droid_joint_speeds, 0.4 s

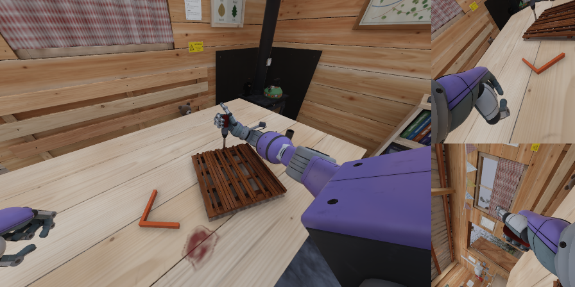R joints 67 49 -36 41 4 74 155, 588 -375 222, 11 93 34, 96 -19 18, 0, tips 67 95 79, 21 40 80, 5 38 75, -11 35 68. L joints 104 66 -80 116 77 -52 9, 499 184 143, 0 1 -100, -74 67 1, 4, tips 18 -33 106, 18 -61 108, 7 -43 74, -10 -40 66. Torso joints 383. Base. Head -38 38. Camera 169 -53 515, 62 -48 -62, -62 -79 0

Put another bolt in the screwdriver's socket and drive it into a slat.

[-0.02, 0.03, 0.01, 0.08, 0.01, -0.05, 0.01, 1.00, 0.000, 0.000, 0.000, 0.000, 0.000, 0.000, 0.000, 0.000, 0.000, 0.000, 0.000, 0.000, 0.00, 0.00, 0.00, 0.00, 0.00, 0.00, 0.00, 0.96, 0.000, 0.000, 0.000, 0.000, 0.000, 0.000, 0.000, 0.000, 0.000, 0.000, 0.000, 0.000, 0.000, 0.000, 0.000, 0.000, 0.00, 0.00]
